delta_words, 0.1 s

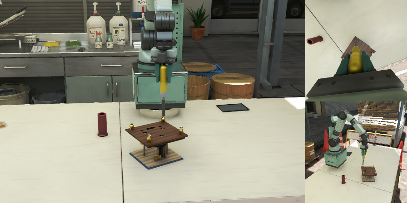R 46 415 1445, 0 100 -1, 97 0 -24, 34. Camera 707, 0 33 94, 100 -1 0

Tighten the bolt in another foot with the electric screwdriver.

R left 1 down 3 tipaway 0 close 34
